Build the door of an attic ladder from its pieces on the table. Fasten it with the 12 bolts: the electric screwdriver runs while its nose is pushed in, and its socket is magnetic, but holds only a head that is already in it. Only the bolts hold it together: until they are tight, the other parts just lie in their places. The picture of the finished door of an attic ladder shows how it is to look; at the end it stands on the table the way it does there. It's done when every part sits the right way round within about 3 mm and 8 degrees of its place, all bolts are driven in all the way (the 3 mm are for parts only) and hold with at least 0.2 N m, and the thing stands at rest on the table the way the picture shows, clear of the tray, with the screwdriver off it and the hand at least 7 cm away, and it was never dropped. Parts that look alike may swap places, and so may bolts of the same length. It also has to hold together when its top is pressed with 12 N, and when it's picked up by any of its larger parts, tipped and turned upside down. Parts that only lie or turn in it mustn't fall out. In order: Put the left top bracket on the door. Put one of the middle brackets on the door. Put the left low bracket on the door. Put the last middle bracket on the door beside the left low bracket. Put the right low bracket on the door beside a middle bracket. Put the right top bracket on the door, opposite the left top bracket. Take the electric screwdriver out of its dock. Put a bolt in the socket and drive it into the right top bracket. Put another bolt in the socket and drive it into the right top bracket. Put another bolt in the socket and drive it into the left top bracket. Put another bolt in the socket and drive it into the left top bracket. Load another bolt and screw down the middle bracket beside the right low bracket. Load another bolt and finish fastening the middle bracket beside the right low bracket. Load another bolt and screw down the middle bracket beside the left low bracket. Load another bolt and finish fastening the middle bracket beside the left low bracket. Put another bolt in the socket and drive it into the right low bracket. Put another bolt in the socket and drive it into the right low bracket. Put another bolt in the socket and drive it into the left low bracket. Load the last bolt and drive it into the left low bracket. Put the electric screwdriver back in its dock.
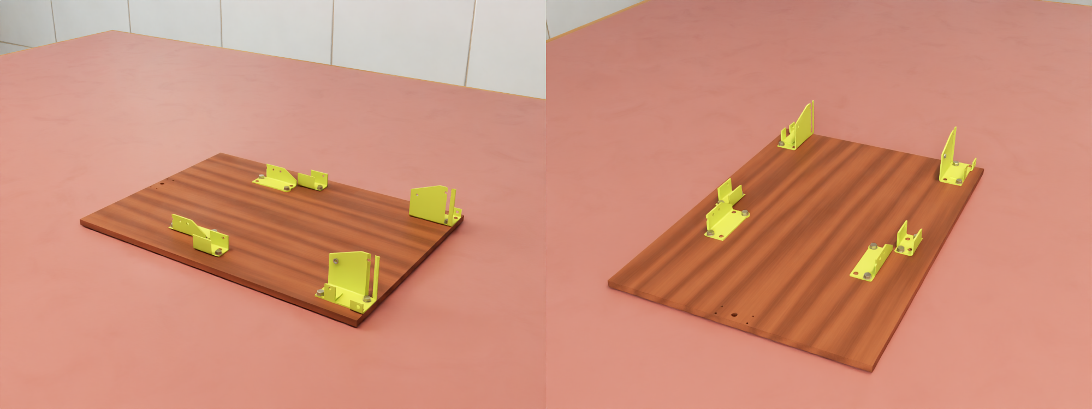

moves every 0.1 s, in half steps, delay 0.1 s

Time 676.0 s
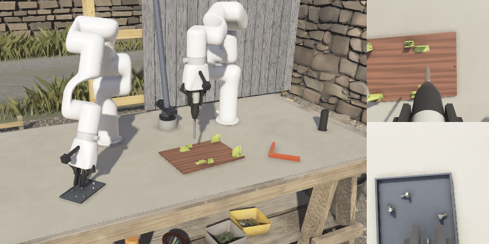C521 R410681571483594470413500549008e422553657 L517622630499600500409499459034e556553729

R500514500
R499510497
R498508499
R497504496
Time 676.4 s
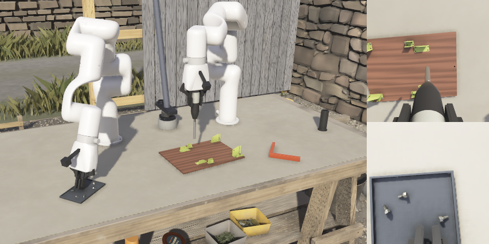C521 R410684571483594470413500549008e423554655 L517622630499600500409499459034e556553729

R498504499
R500504500
hold
R500504500
hold
R500504500500500500495
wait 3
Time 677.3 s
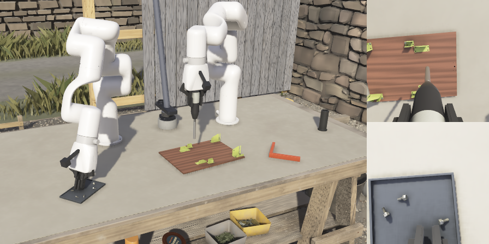C521 R410684571483594470413500549006e423555654 L517622630499600500409499459034e556553729

R502504501500500500494
hold
hold
hold
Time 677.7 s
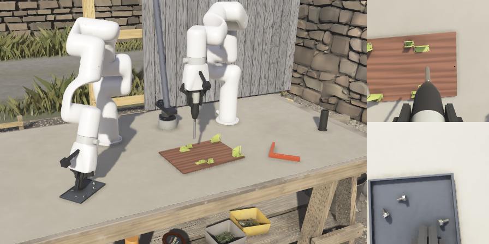C521 R409684571483594470413500550002e423555654 L517622630499600500409499459034e556553729

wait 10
R502502501
hold
R502500501
R502498501
R500494500
R498486499
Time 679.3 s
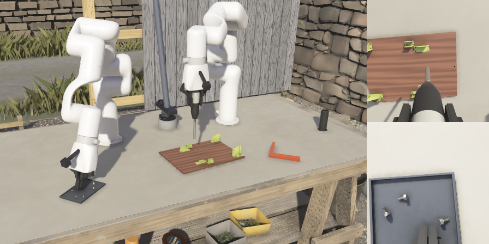C521 R410684571483594470413500549002e423554655 L517622630499600500409499459034e556553729

R502476501501500498500
R512464502503500495500
R527454501505504491500
R548450504506506485500
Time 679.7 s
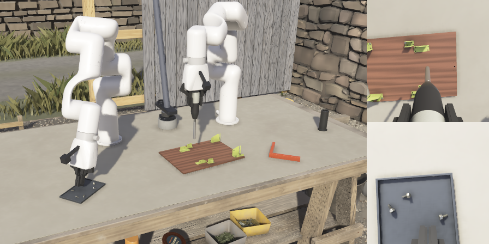C521 R411678571485595471413502550002e420552662 L517622630499600500409499459034e556553729

R568456505510508478500
R584464510514512474500
R597476515516514470500
R602490518519514469500
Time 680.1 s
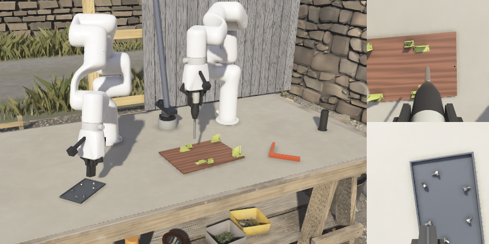C521 R426669573499598479418511556002e420550668 L517622630499600500409499459034e556553729

R603496520520514468500
R607498522522514469500
R604498527522514469500
R610498533526514466500
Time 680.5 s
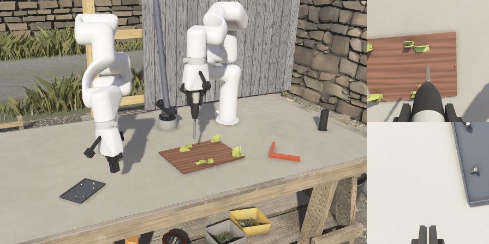C521 R448668577520598492428520567002e423550666 L517622630499600500409499459034e556553729

R603496536526516466500
R604494544527516467500
R598496550528514470500
R599494552530512471500
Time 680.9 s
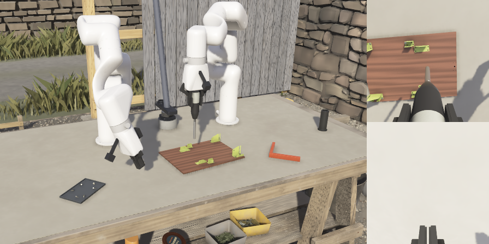C521 R470667585542591507441521578002e425551664 L517622630499600500409499459034e556553729

R591490555529512473500
R587488557531512473500
R583492562532512474500
R582500563531510476500
